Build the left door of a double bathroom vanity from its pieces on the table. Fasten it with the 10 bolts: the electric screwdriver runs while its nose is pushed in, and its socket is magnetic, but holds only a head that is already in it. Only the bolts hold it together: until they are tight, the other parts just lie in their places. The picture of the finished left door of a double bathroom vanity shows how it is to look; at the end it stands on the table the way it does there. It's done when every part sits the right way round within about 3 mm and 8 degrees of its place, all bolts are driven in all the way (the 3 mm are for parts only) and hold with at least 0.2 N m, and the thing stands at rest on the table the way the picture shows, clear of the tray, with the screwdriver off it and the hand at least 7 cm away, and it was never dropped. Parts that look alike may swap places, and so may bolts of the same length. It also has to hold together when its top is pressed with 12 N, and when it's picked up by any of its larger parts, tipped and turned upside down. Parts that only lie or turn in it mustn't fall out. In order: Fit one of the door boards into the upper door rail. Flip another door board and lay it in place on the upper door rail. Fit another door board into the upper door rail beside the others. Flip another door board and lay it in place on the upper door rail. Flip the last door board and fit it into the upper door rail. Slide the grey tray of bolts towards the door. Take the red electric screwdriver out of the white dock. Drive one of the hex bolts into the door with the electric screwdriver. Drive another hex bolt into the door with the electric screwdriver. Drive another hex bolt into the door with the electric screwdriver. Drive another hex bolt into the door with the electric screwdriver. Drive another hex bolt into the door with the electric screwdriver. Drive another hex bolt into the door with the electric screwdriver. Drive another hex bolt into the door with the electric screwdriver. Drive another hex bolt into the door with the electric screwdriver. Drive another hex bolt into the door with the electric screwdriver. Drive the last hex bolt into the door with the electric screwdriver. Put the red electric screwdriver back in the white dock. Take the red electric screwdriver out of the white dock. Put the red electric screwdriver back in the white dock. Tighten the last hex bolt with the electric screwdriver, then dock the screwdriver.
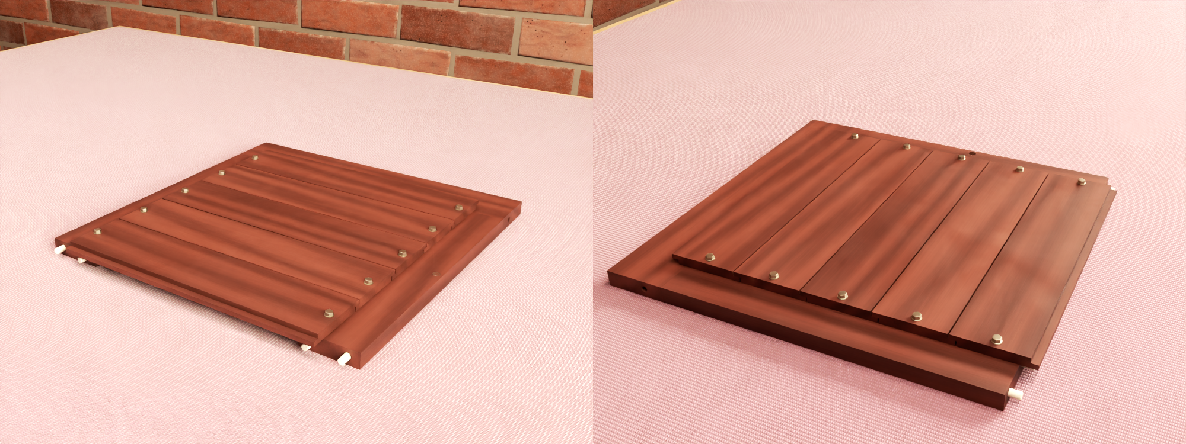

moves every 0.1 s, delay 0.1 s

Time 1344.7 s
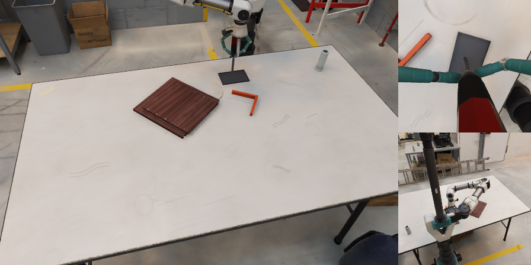C549 R540722565497600502502498600018t500489665i521511667m490506665e456629570

R443497463499495502500m515494489
R443497463500495501500
R442498463500495501500
R441498463500495501500
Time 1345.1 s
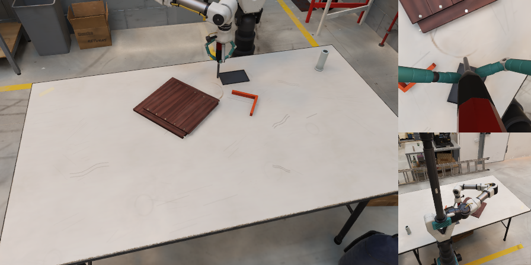C549 R524722554496600502497498600018t500490665i521512667m490507665e446633582

R441498463500495502500
R441498464500495502500
R443499464500495502500e486515526
R443499464500495501500
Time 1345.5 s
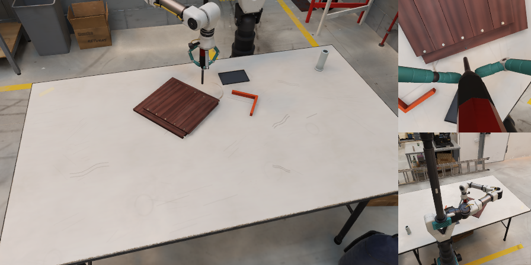C549 R504722543496600502491497600018t500490665i521512667m490507665e438638594

R443499464500495501500i486494494
R443498464500495501500
R443497464499495502500m516494489
R445498465499496502500
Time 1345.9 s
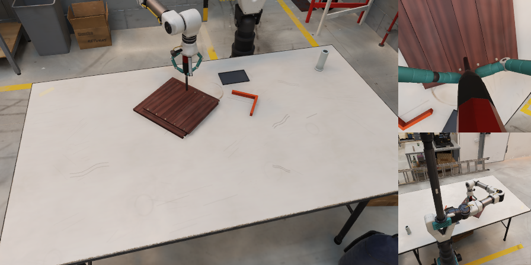C549 R485723531495600503485496599018t500490665i521512667m490507665e435641599

R448498466499496502500t500509494
R452498470500496501500
R456498473500496501500
R459497475500496501500
